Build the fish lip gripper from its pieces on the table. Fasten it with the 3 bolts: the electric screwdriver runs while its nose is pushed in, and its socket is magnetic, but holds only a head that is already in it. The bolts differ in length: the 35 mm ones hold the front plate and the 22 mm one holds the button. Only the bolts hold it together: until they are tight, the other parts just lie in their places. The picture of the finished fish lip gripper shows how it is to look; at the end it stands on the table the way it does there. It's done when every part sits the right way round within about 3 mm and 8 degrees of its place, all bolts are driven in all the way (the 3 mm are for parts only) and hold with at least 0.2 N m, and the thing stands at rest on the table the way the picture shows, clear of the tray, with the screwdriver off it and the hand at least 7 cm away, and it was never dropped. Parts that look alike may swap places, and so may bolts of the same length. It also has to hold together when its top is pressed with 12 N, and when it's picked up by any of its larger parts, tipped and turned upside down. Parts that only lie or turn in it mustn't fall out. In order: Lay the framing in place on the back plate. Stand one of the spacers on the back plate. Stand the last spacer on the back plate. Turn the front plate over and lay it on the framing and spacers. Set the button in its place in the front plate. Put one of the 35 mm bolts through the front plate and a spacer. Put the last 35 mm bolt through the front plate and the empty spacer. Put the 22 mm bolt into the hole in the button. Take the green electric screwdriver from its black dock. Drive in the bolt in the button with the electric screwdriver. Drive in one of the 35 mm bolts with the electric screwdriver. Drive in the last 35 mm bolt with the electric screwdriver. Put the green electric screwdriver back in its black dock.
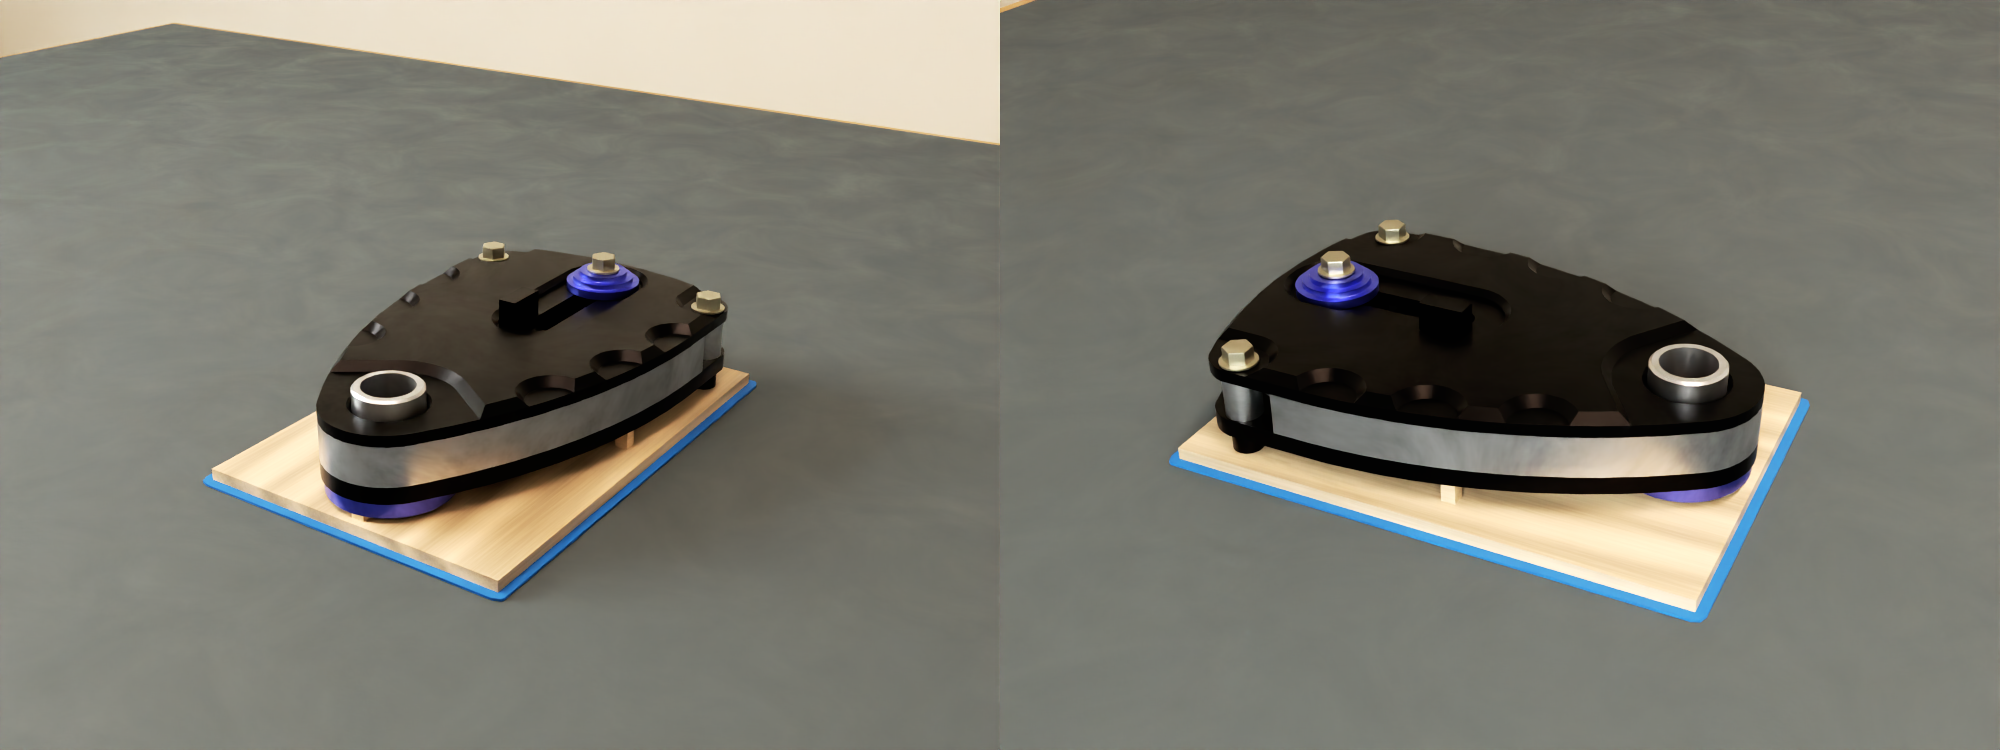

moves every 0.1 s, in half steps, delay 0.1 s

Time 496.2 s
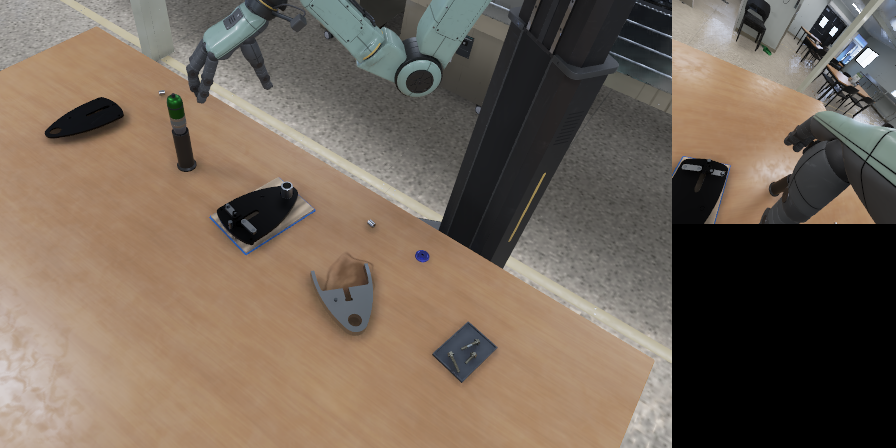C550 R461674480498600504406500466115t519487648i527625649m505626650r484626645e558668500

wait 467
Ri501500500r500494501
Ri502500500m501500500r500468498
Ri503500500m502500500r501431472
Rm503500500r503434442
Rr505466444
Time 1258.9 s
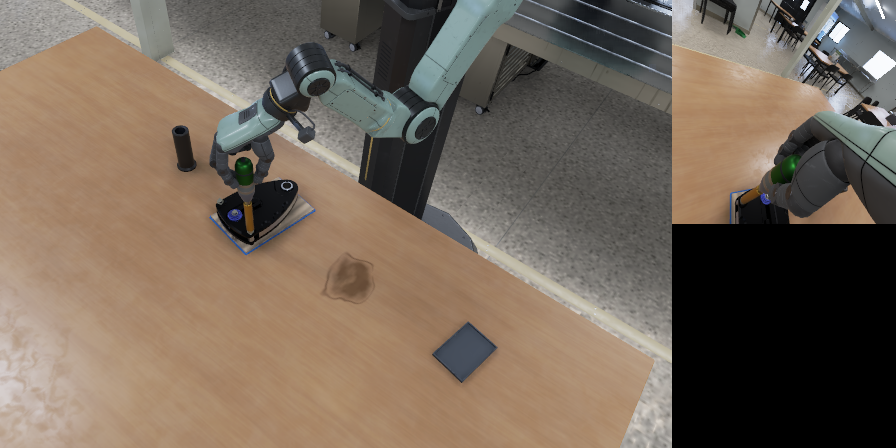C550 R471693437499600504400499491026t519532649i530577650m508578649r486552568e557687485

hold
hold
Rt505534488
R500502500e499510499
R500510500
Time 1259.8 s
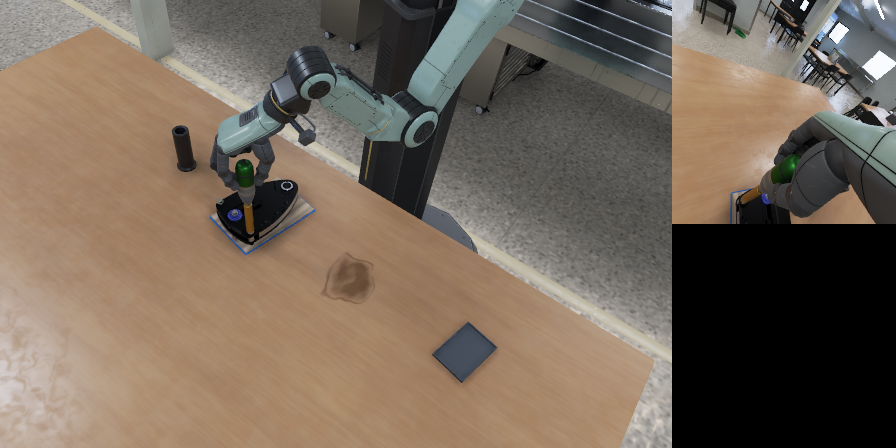C550 R471695437499600504400499491026t519532649i530577650m508578649r486552568e556690484

hold
hold
hold
hold
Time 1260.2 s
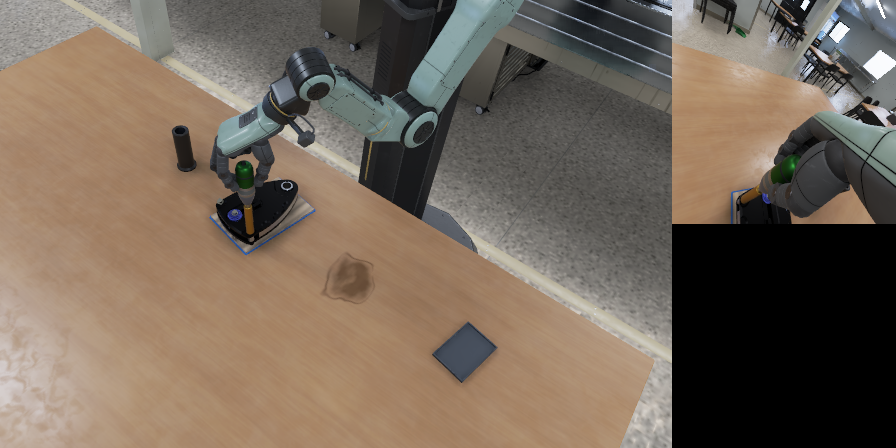C550 R471696437499600504400500491026t520532649i530577650m508578649r486552568e556690485

Rt504534488
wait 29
Ri498482493
hold
hold
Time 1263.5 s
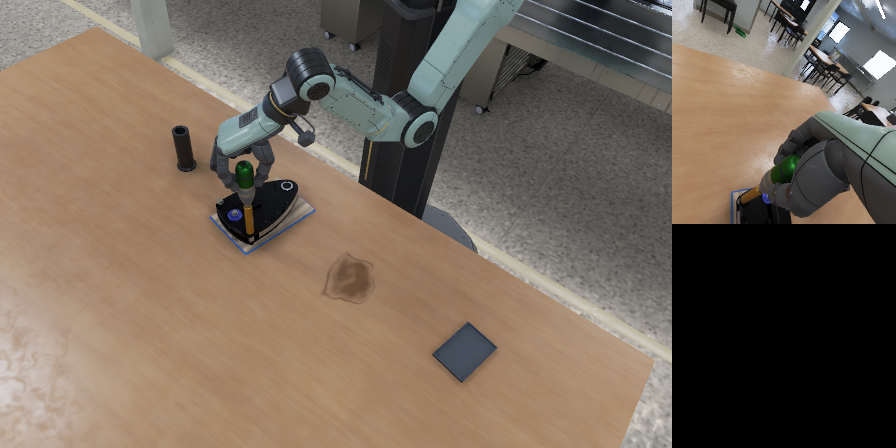C550 R471696437499600504400500492026t520533649i532576650m509578649r486552568e556690485

Ri497482494
hold
hold
Ri496482494
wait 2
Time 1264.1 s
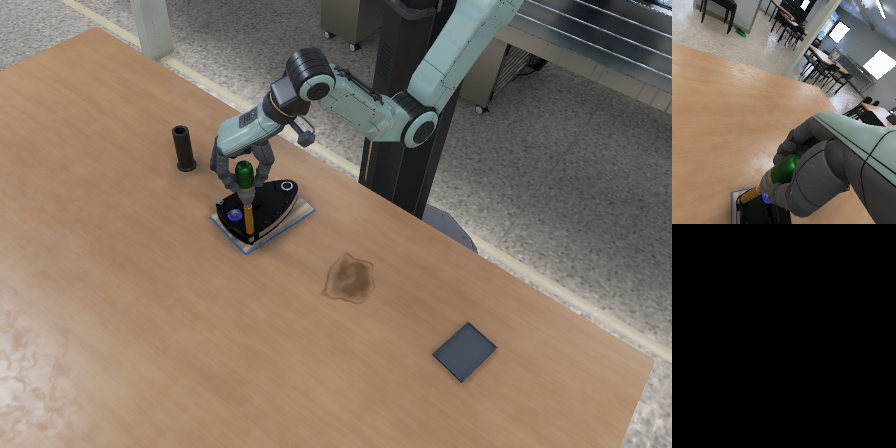C550 R471696437499600504400500491026t520533649i531577650m509578649r486552568e556690484

R500500500
hold
R500502500
R500506500
hold
R501508501t505534488
hold
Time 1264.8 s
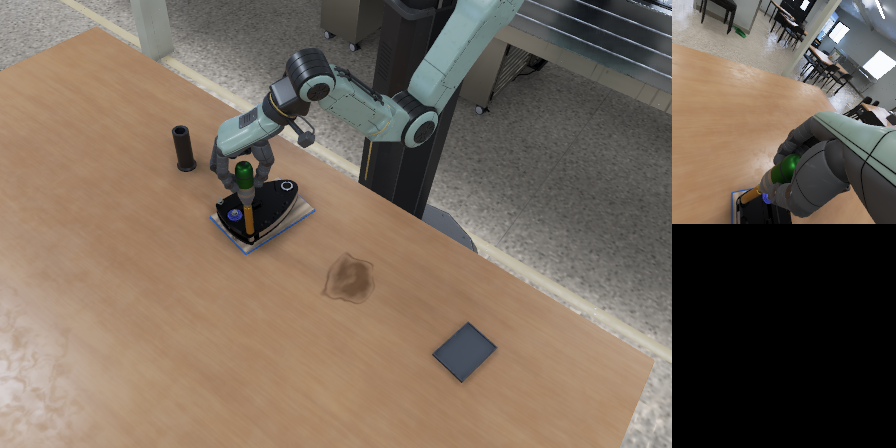C550 R471696437499600504400499491026t520533649i531577650m509578649r486552568e557690485

R500508500
hold
hold
R501508501
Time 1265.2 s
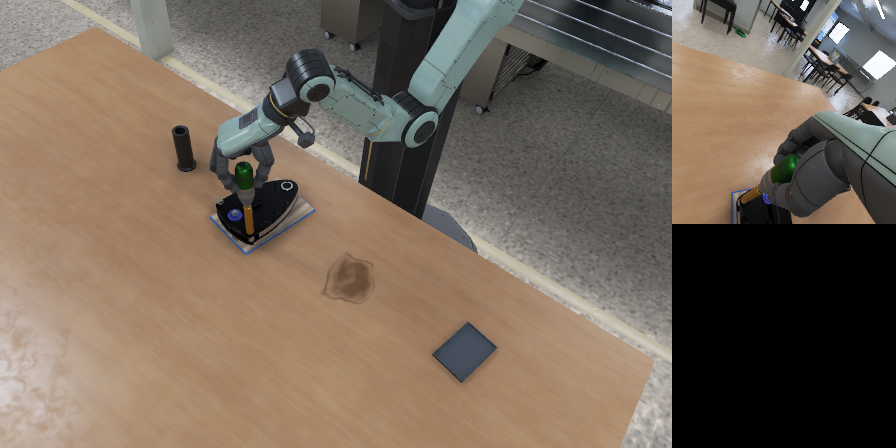C550 R471696437499600504400499491025t520533649i531577650m509578649r486552568e557690485

hold
R500508500
hold
R501510499
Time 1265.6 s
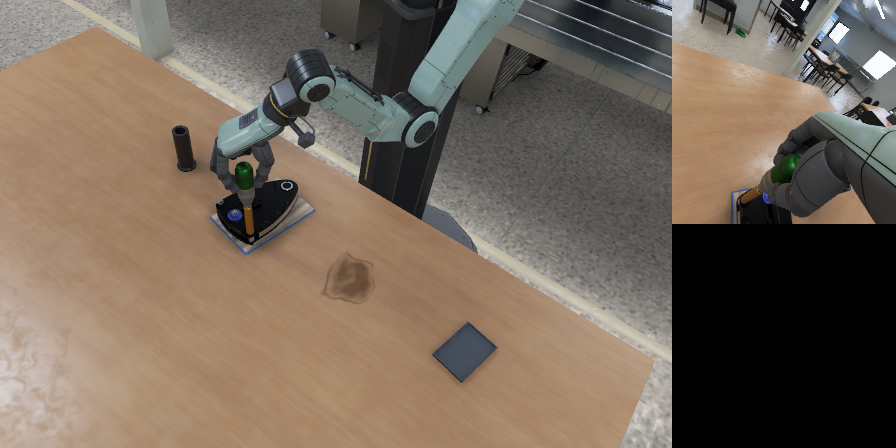C550 R471697437499600504400499491025t520533649i531577650m509578649r486552568e557690485

hold
hold
R501508501
hold
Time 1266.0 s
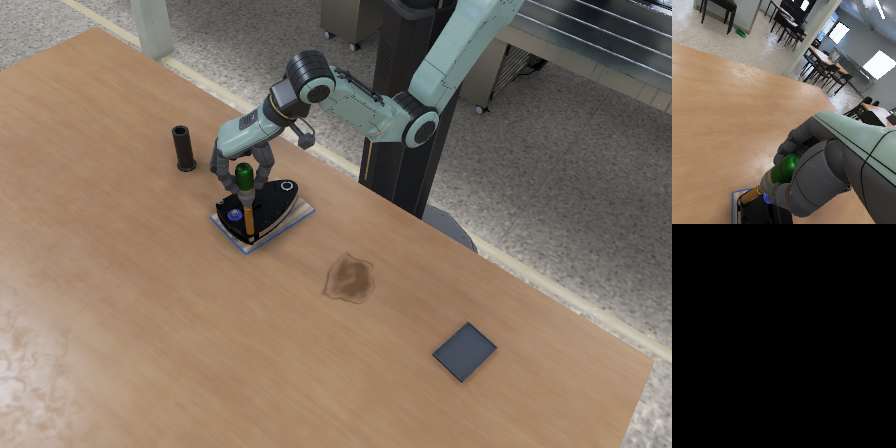C550 R471697437499600504400499491025t520533649i531577650m509578649r486552568e557691485

R500510500
R500510500t504534488
hold
R501510501
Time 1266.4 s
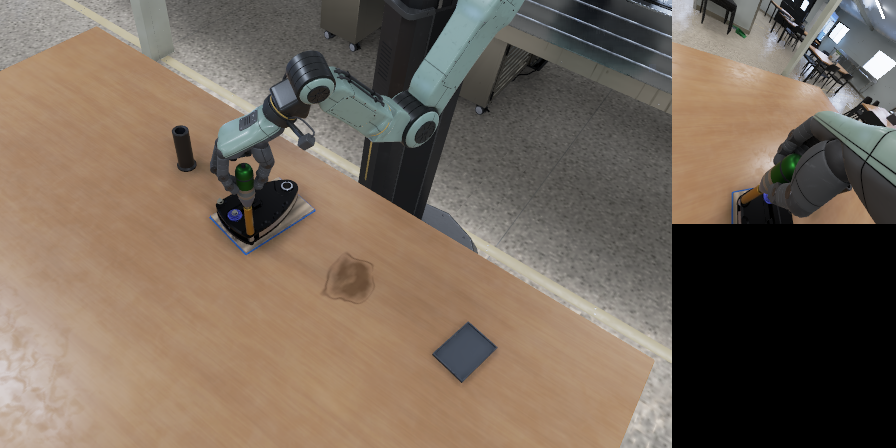C550 R471697437499600504400499491025t520533649i531577650m509578649r486552568e557691485

hold
R500510500
R500510500
hold
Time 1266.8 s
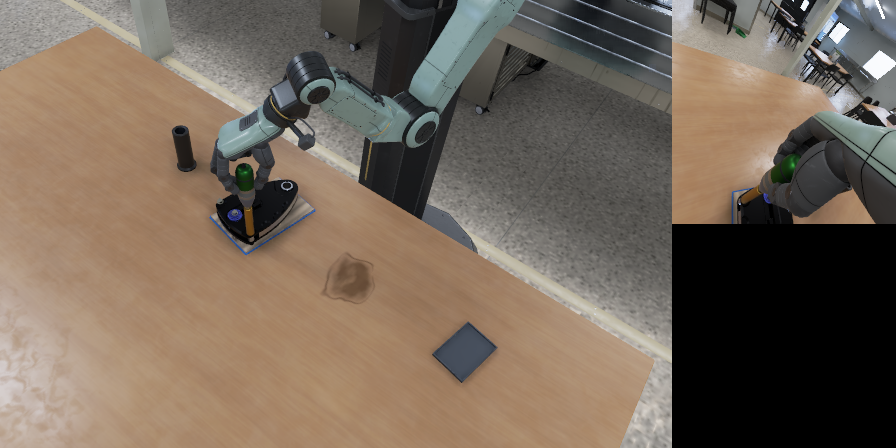C550 R471698437499600504400499491025t520533649i531577650m509578649r486552568e557691485

R501510501
hold
hold
hold
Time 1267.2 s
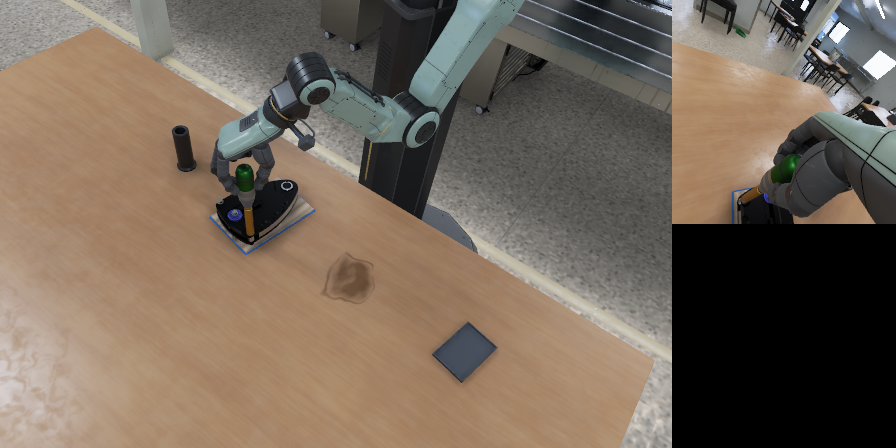C550 R471698437499600504400499491025t520533649i531577650m509578649r486552568e558691485

hold
R500508500t508534488
R500508503500502500500t516534489i497485495m498481493
Rt520534488i497487495m497480492
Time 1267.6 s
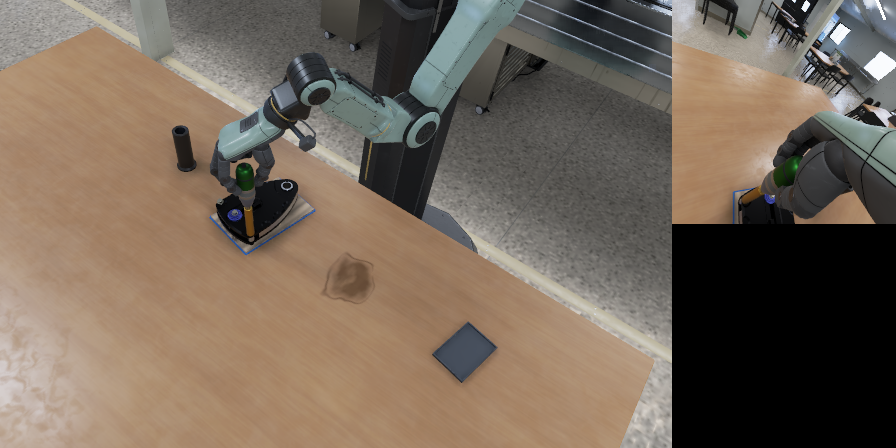C550 R471698437499600504400499491025t511533648i531574650m510580649r486552568e558691485

Rt513535488i497483494m498483493
R500508500t506535488m499485494
Rt502534488m500487494
Rt501534487i496481493
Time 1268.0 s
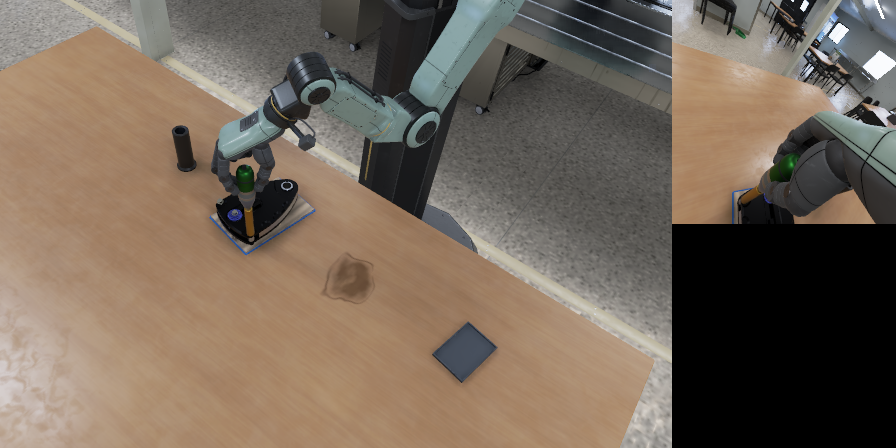C550 R471698437499600504400499492025t524532649i532577650m508576649r486552568e558691485

hold
Rt501534488
Rt501534488
hold
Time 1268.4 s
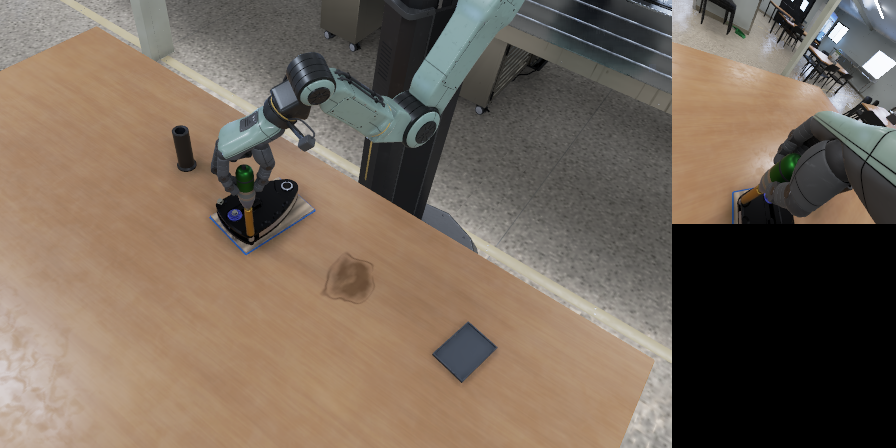C550 R471698437499600504400499492025t523533649i531577650m508576649r486552568e558691485

Rt500534488
R500506500
R500504500
R500502500
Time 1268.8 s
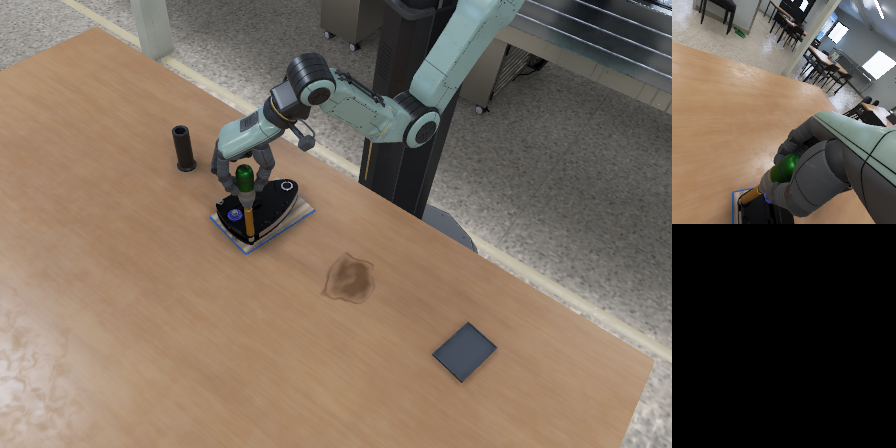C550 R471698437499600504400499492025t522533649i531577650m508577649r486552568e558691485

R500502500
R500500500
R500498500t501534488
R500496500
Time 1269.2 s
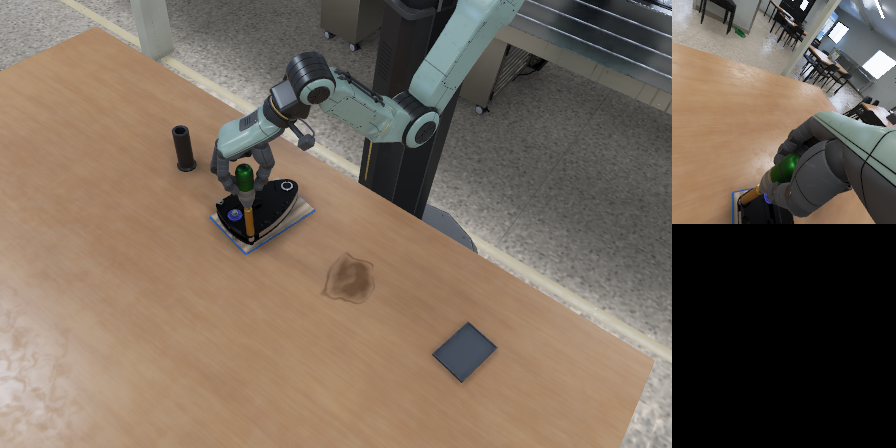C550 R471697437499600504400499492025t522533649i531577650m508577649r486552568e557691485

R501492501
R501486501t501534488
R500480500
R500478500
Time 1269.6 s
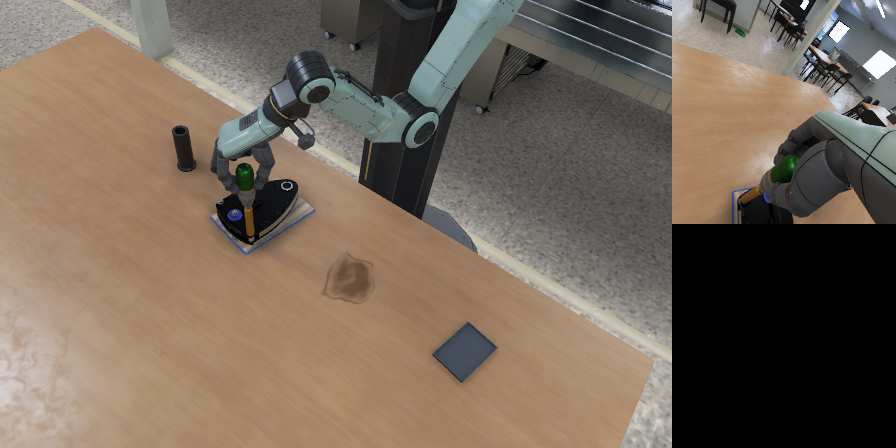C550 R471696437499600504400499492025t520533649i531577650m508577649r486552568e557690485

R500482500
R500488500
hold
hold
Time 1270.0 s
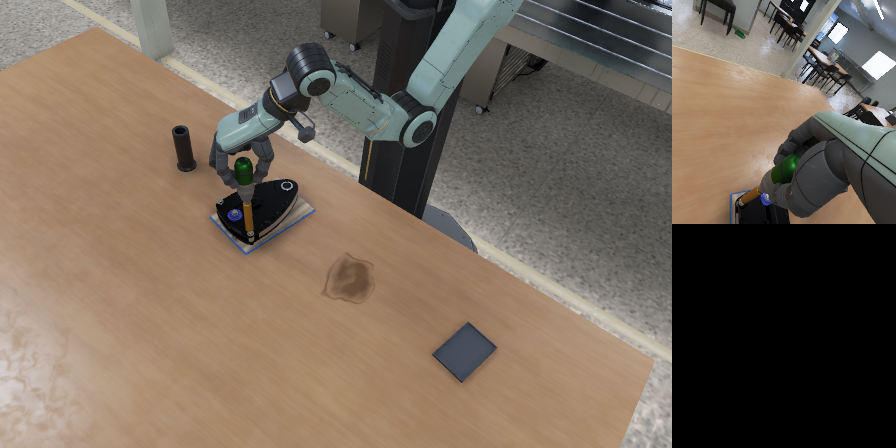C550 R471693437499600504400499492025t519533648i531577650m508578649r486552568e555689484

R501498501
Rt504534488
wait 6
Rt505534488
hold
hold
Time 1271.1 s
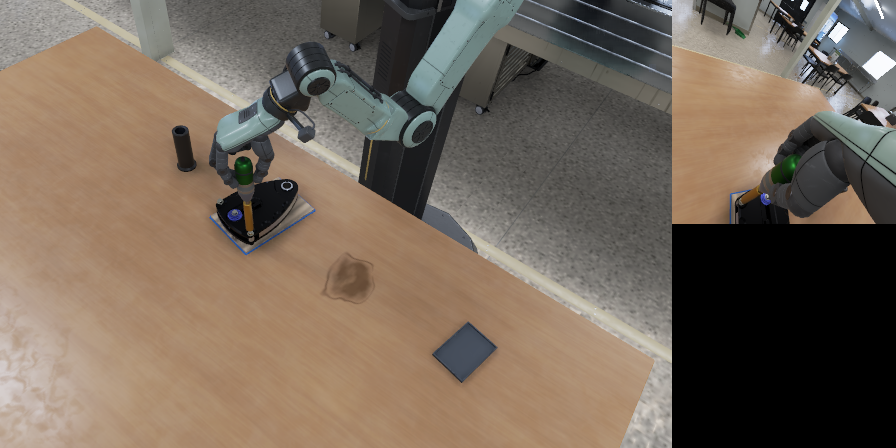C550 R471693437499600504400499492025t519533649i531577650m508578649r486552568e555689484

hold
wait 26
Rm500485494
hold
hold
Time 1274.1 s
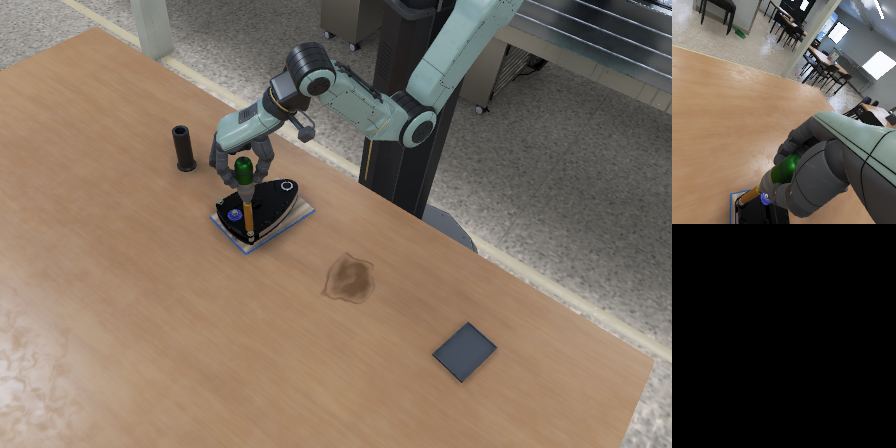C550 R471693437499600504400499492026t519533649i531577650m508578649r486552568e555689484

hold
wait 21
Rt505534488
hold
hold
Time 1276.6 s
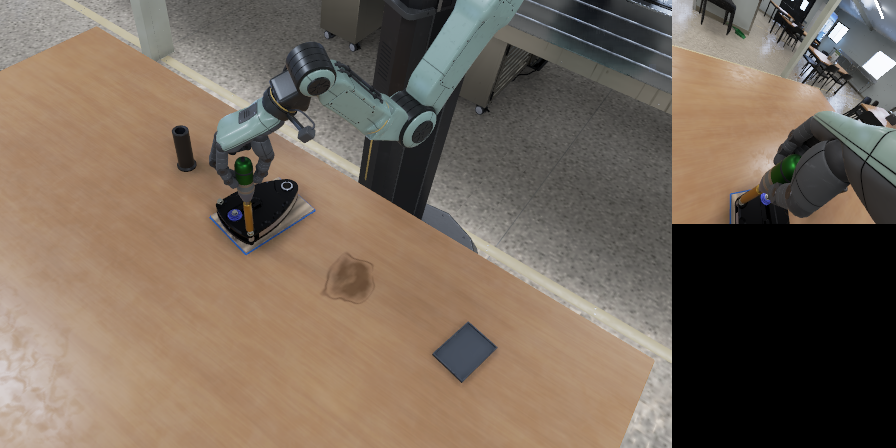C550 R471693437499600504400499492026t520533649i531577650m508578649r486552568e555689484

hold
hold
Rt504534488
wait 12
Rt503534488
hold
hold
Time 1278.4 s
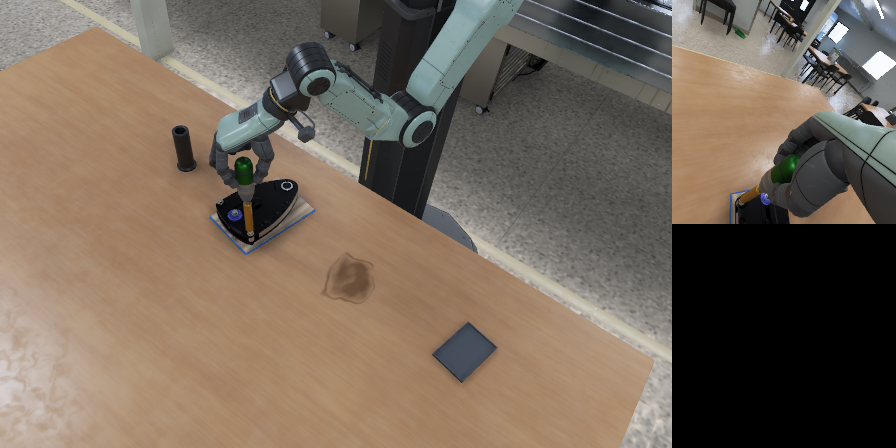C550 R471693437499600504400499492026t520533649i531577650m508578649r486552568e555689484

hold
Rt504534488
hold
R501496501
R497490506
R490482513
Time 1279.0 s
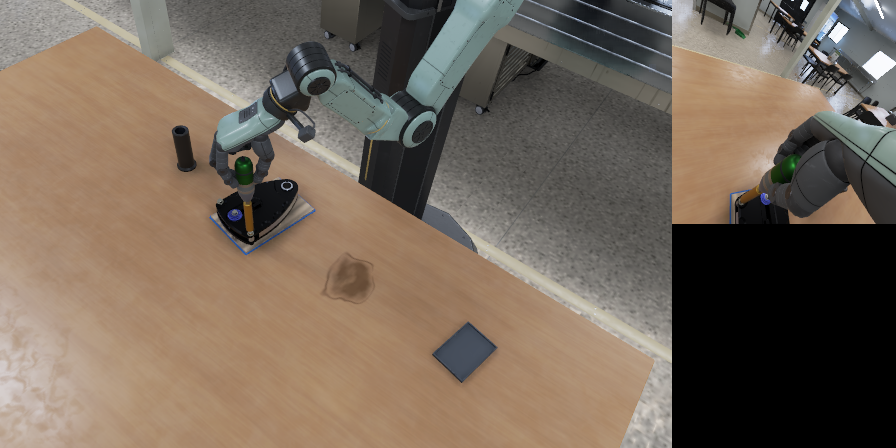C550 R471693438499600504400499492026t520533649i531577650m508578649r486552568e555689484

R479470524
R469462536
R460466548
R454478553499500501500
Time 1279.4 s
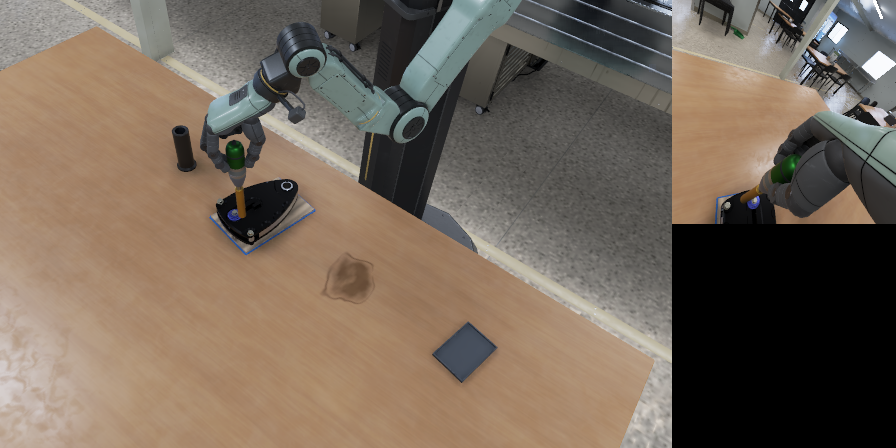C550 R464686445499600504400499492026t520533649i531577650m508578649r486552568e549686485

R454496553
R457514551
R466526542500502503500
R474532531
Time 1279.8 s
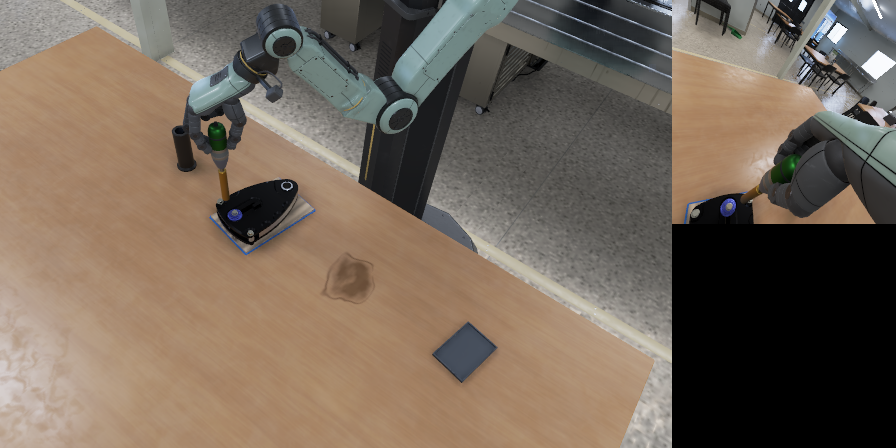C550 R454689456498600503400498492026t520533649i531577650m508578649r486552568e546686491

R486528517
R494516508
hold
R500500500
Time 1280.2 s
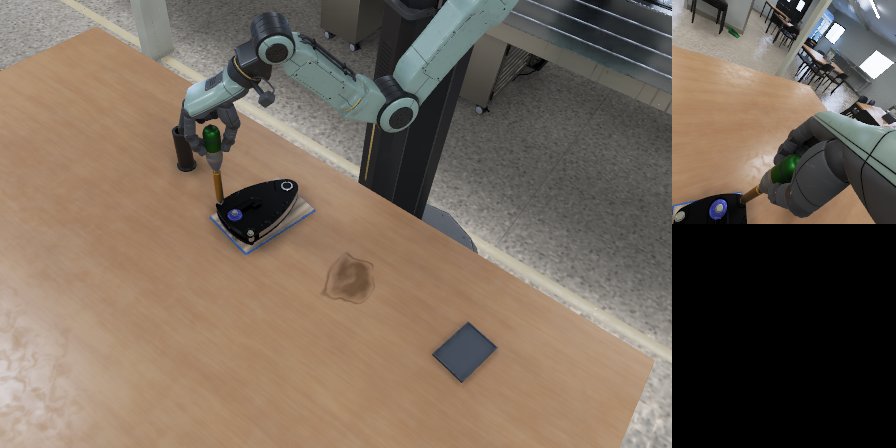C550 R452693458498600503400498492026t520533649i531577650m508578649r486552568e547687493

R500498500
hold
hold
hold
hold
hold
hold
hold
hold
hold
hold
hold
hold
hold
hold
hold
hold
hold
hold
hold
hold
hold
hold
hold
hold
hold
hold
hold
hold
hold
hold
hold
hold
hold
hold
hold
hold
hold
hold
hold
hold
hold
hold
hold
hold
hold
R501498501
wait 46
R501502501
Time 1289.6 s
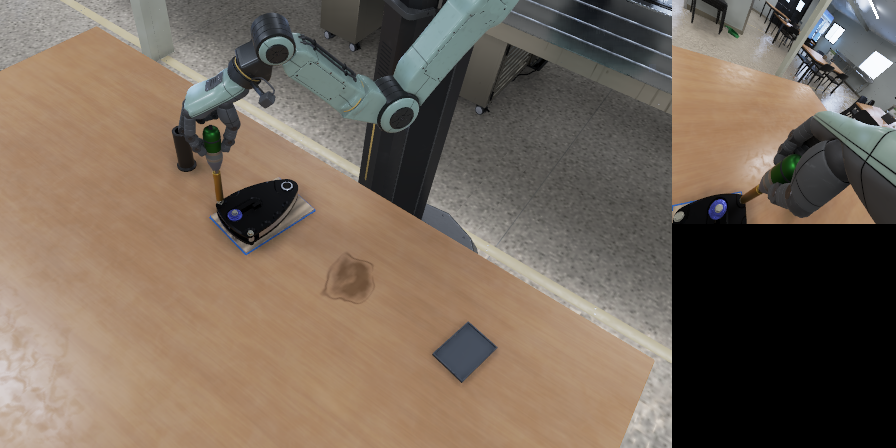C550 R452693458497600503400498492026t520533649i531577650m508578649r486552568e547688493

R501510501e499514501
R500514500
R500506500
hold
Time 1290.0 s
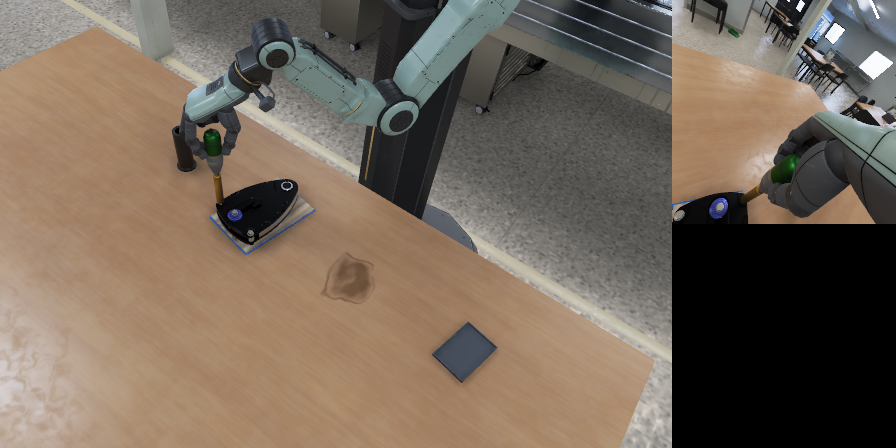C550 R452696458497600503400498492026t520533649i531577650m508578649r486552568e547690493

hold
hold
hold
hold
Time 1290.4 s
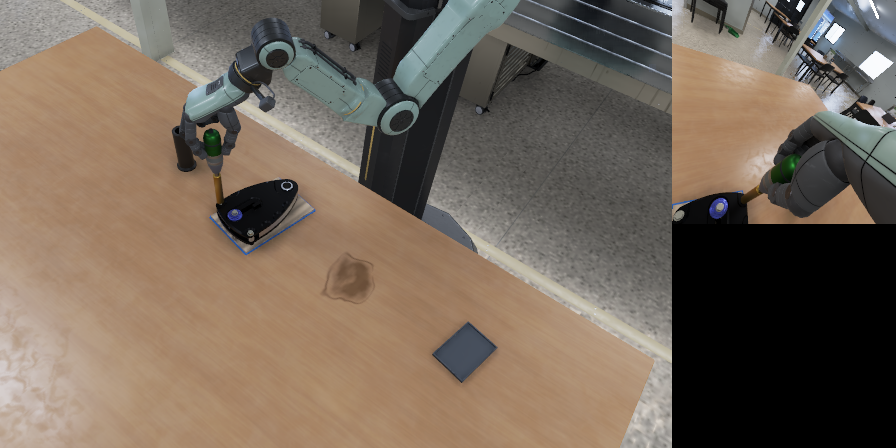C550 R452696458497600503400498492026t520533649i531577650m508578649r486552568e547690493

hold
hold
hold
hold
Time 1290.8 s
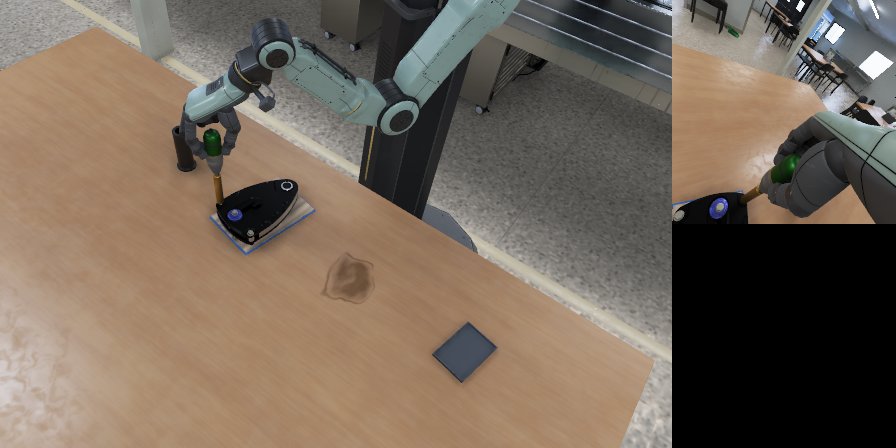C550 R452696458497600503400498492026t520533649i531577650m508578649r486552568e547690493

hold
hold
hold
hold
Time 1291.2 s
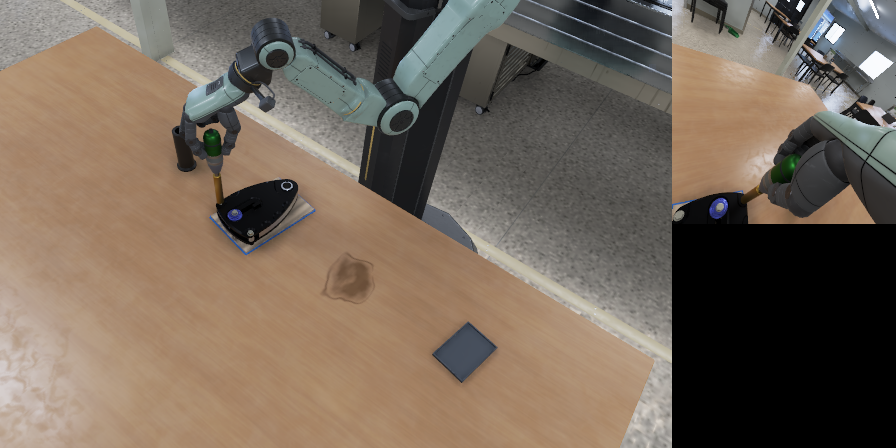C550 R452696458497600503400498492026t520533649i531577650m508578649r486552568e547690493

hold
hold
hold
hold
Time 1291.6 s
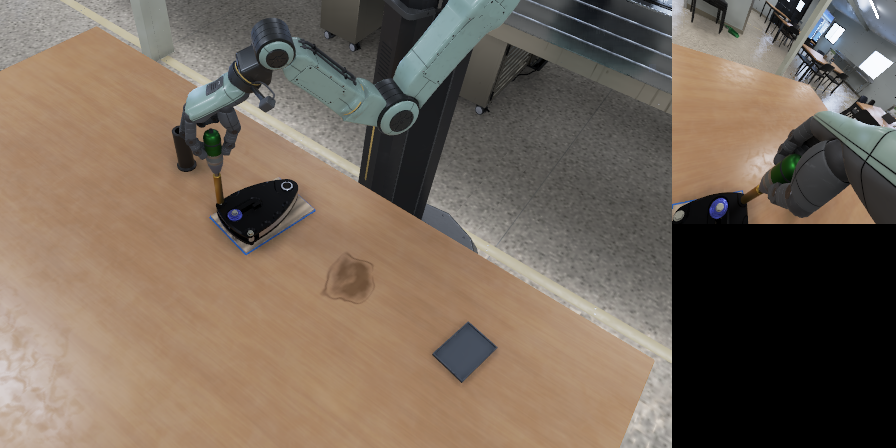C550 R452696458497600503400498492026t520533649i531577650m508578649r486552568e547690493

hold
hold
hold
hold
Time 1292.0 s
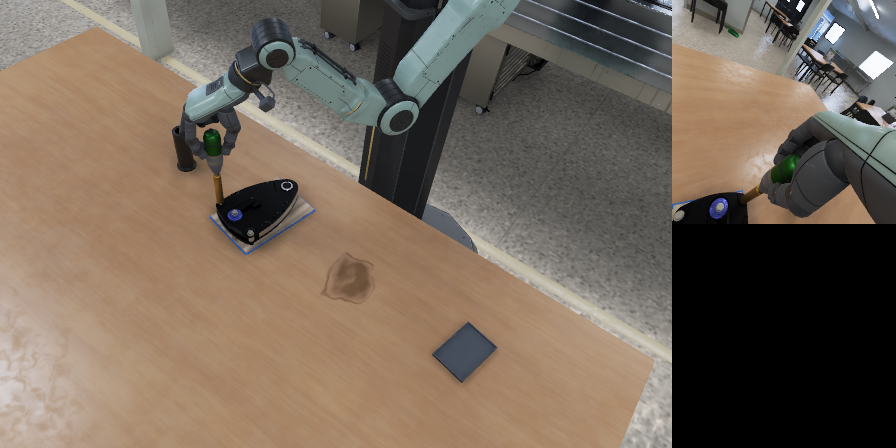C550 R452696458497600503400498492026t520533649i531577650m508578649r486552568e547690493

hold
hold
hold
hold
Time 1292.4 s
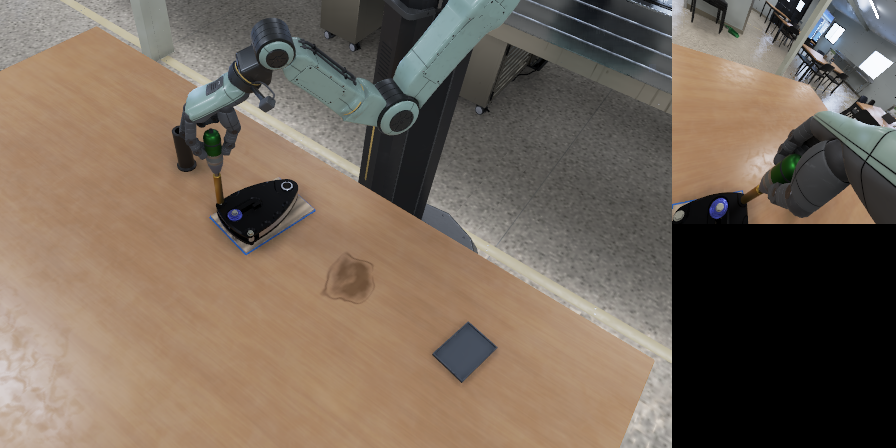C550 R452696458497600503400498492026t520533649i531577650m508578649r486552568e547690493

hold
hold
hold
hold
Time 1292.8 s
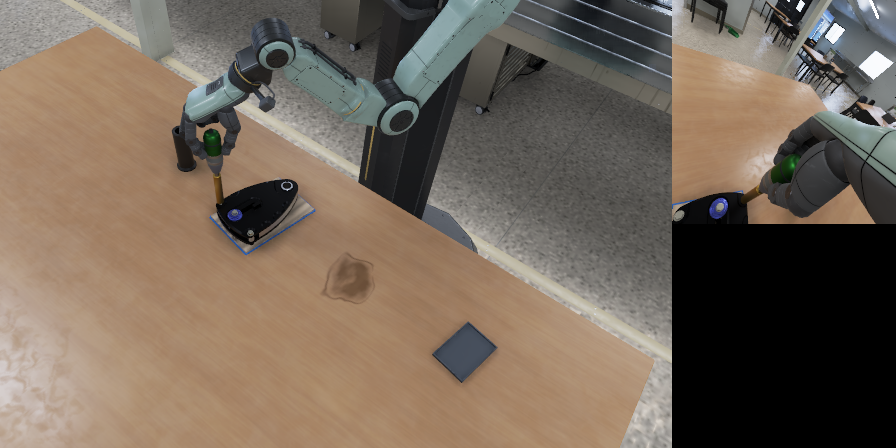C550 R452696458497600503400498492026t520533649i531577650m508578649r486552568e547690493

hold
hold
hold
hold
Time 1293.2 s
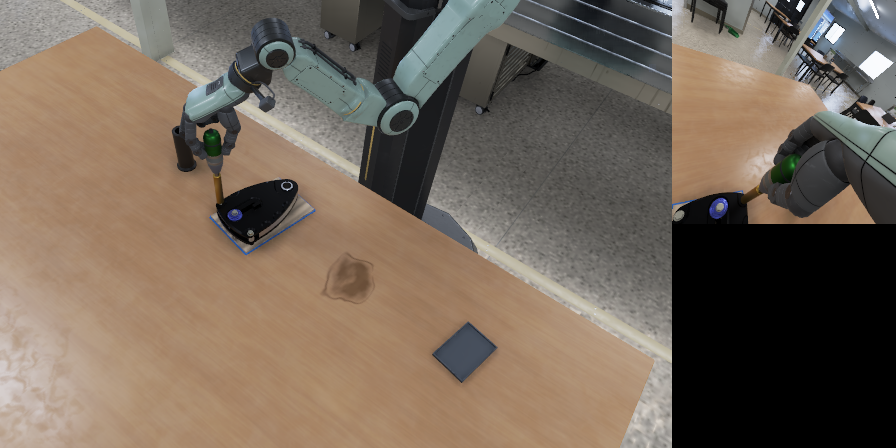C550 R452696458497600503400498492026t520533649i531577650m508578649r486552568e547690493

hold
hold
hold
hold
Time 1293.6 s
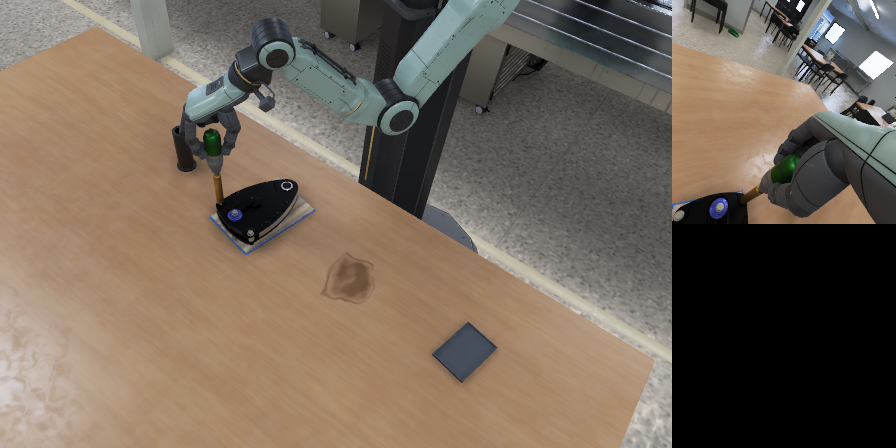C550 R452696458497600503400498492026t520533649i531577650m508578649r486552568e547690493

hold
hold
hold
Rt505534488
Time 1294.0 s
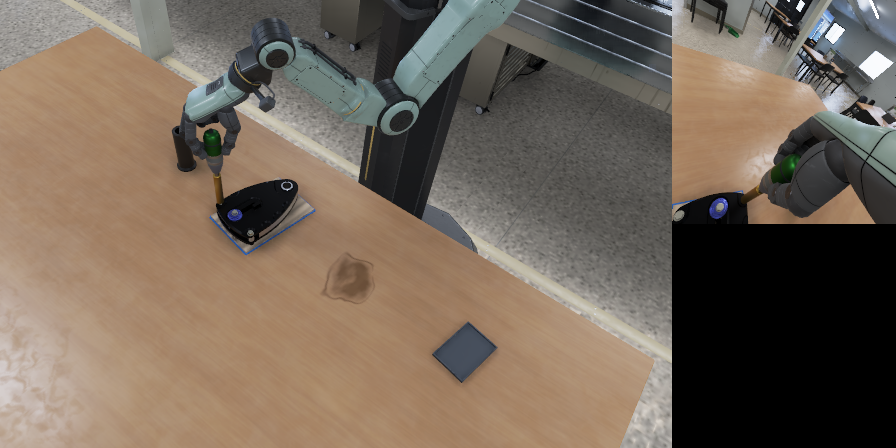C550 R452696458497600503400498492026t520533649i531577650m508578649r486552568e547690493

hold
hold
Rt504534488
Rm499486494
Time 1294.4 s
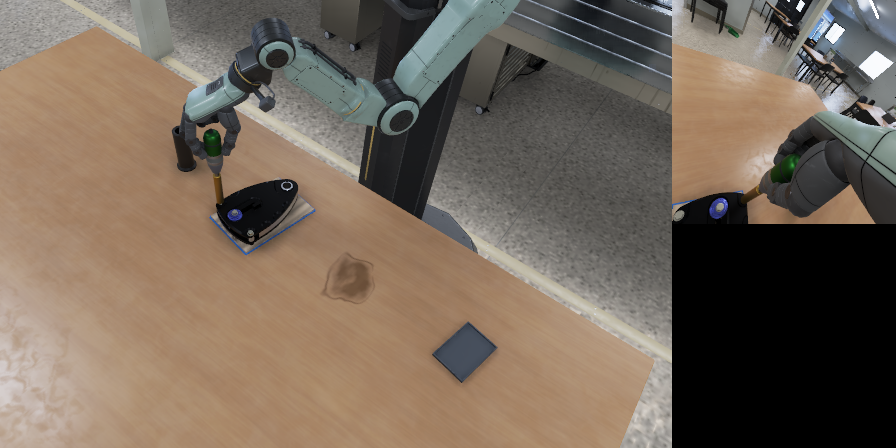C550 R452696458497600503400498492026t521533649i531577650m508577649r486552568e547690493

R500500500t503534488
hold
R501502501
R501506501
hold
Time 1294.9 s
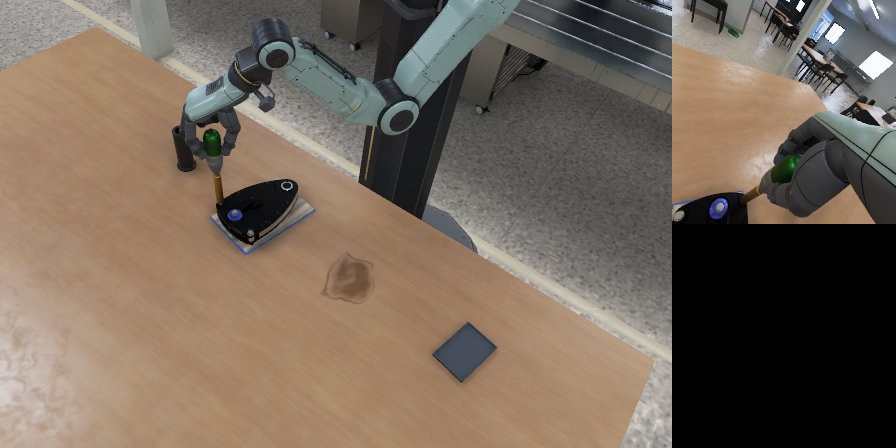C550 R452696459497600503400497492025t521533649i531577650m508577649r486552568e547690494

R500508500
hold
R501508499
Rt503534488
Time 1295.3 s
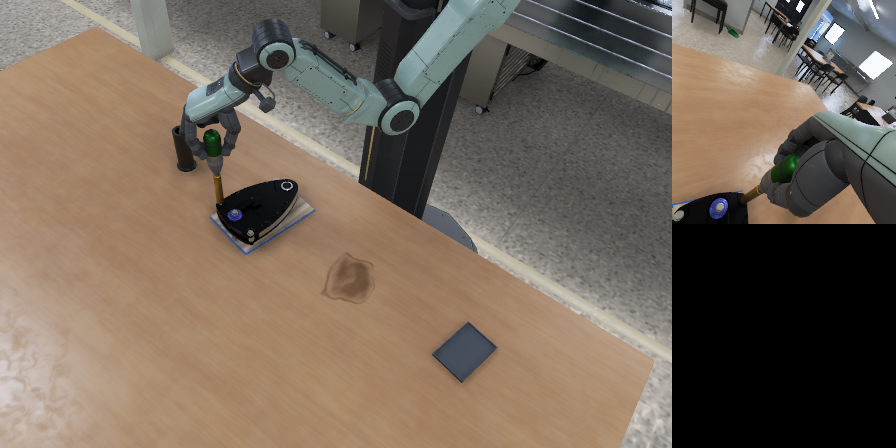C550 R452696459497600503400497492025t520533649i531577650m508577649r486552568e548690494

R500508500
R500508500
hold
R500508500
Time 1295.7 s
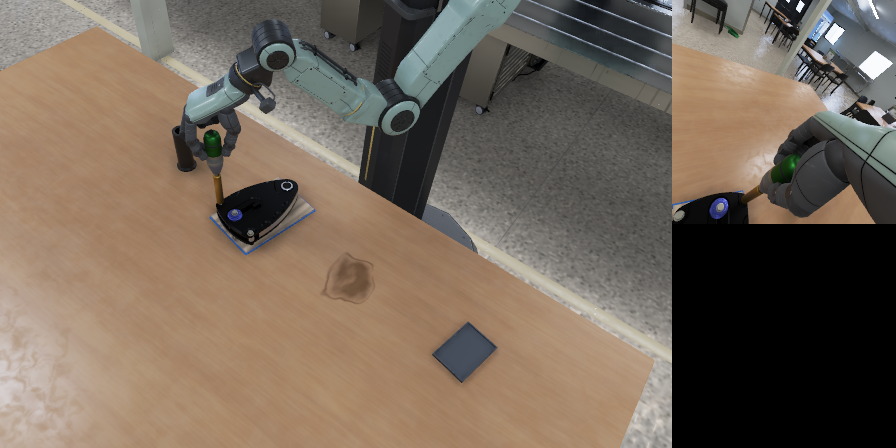C550 R452697458497600503400497492025t520533649i531577650m508578649r486552568e548690494

R500510500
hold
hold
hold
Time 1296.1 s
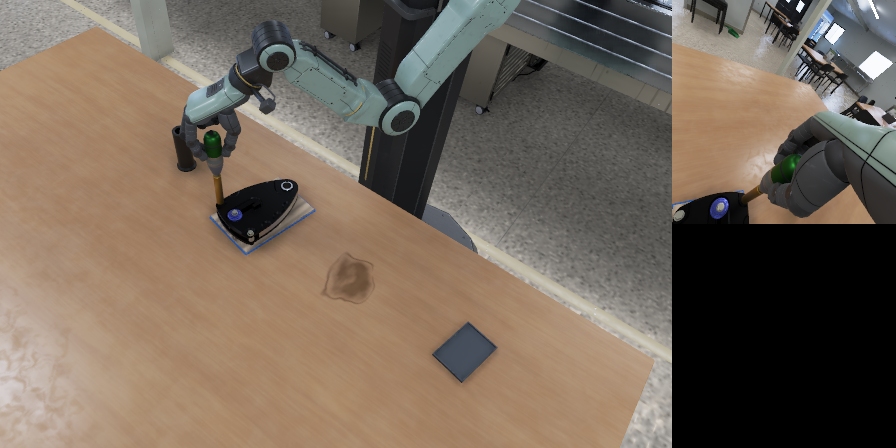C550 R452697458497600503400497492025t520533649i531577650m508578649r486552568e548690494

R500508500
hold
R501508501
R501510501
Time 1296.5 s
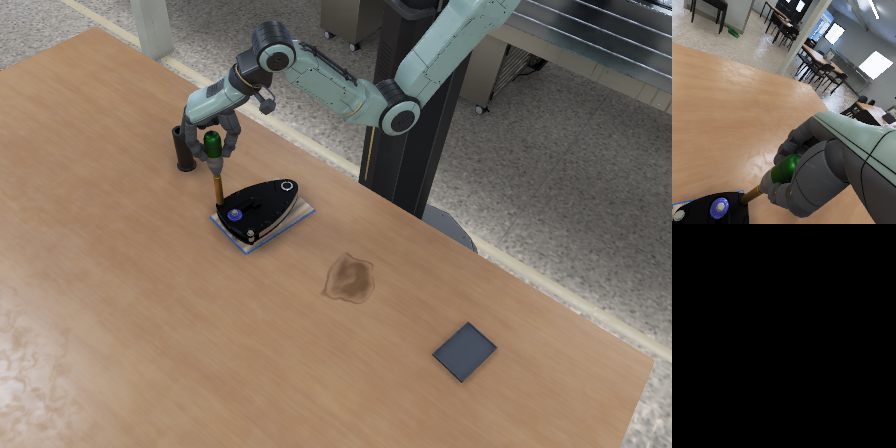C550 R452697458497600503400497492025t520533649i531577650m508578649r486552568e548690494

Rt503534488
hold
R500510500
hold
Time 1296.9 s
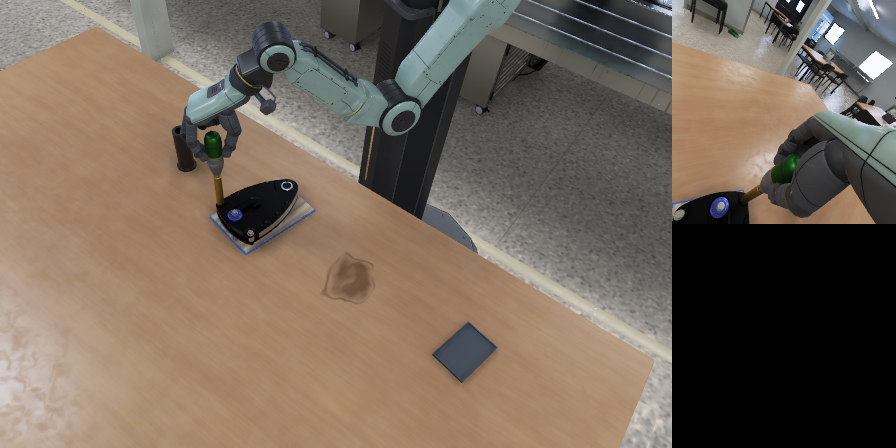C550 R452698459497600503400497492025t519533649i531576650m508578649r486552568e548690494

R500510500
hold
hold
Rt507534488
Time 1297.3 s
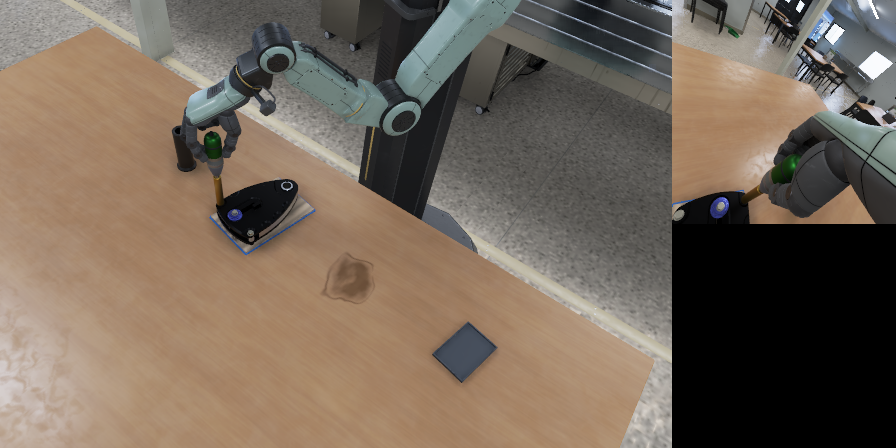C550 R452698458497600503400497492025t513533648i531575649m508580649r486552568e548690494

Rt516533489i497485495m499481493
R501508504t522533490
Rt523533489
Rt514534488i496483494
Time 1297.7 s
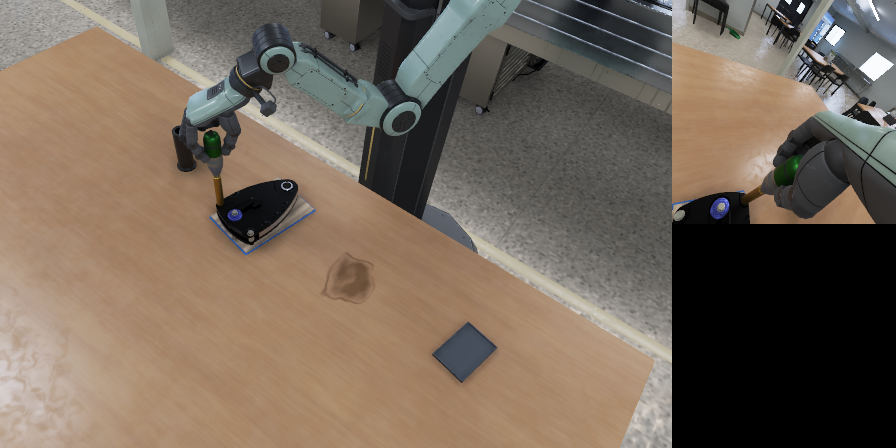C550 R452698458497600503400497492026t518533649i531576650m508579649r486552568e549691494

Rt506535487i496481493m499485494
Rt502534488i497480493m499487495
Rt501534488
hold
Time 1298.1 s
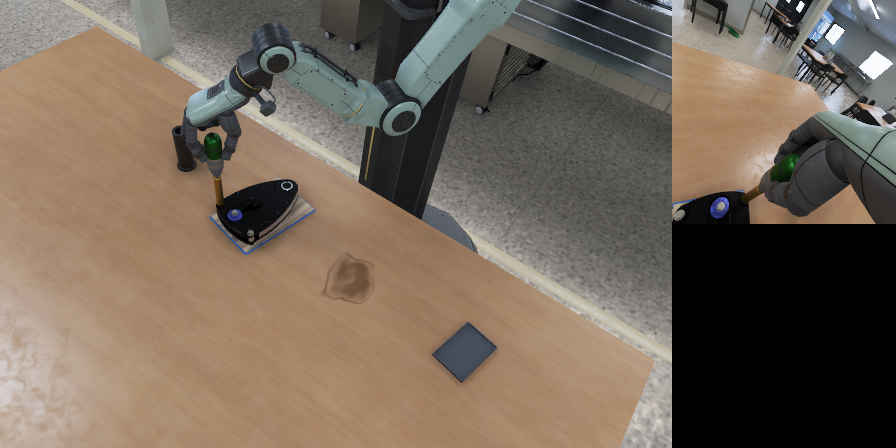C550 R452698459497600503400497492025t524533649i531577650m507576649r486552568e548690494

Rt501534488
Rt501534488
hold
Rt501534488
